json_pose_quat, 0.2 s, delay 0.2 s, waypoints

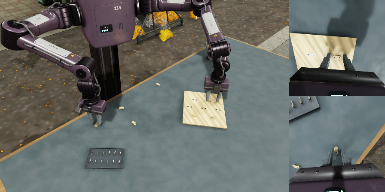R 470 -224 23, 0 0 -100, -66 -75 0, 27. L 574 358 21, 0 0 -100, 58 81 0, 40. Base. Camera 1227 -329 772, -70 33 -64, 43 90 -1
{"right": {"position": [0.470, -0.224, 0.023], "rotation": [0.002, -0.935, 0.355, 0.001], "gripper": 0.027}, "left": {"position": [0.574, 0.358, 0.021], "rotation": [0.000, 0.305, 0.952, -0.001], "gripper": 0.040}, "base": [0.000, 0.000, 0.000]}

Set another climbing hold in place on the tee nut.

{"right": {"position": [0.474, -0.225, 0.019]}, "left": {"position": [0.574, 0.358, 0.027], "rotation": [-0.004, 0.301, 0.954, 0.000]}, "base": [0.000, 0.000, -0.001]}
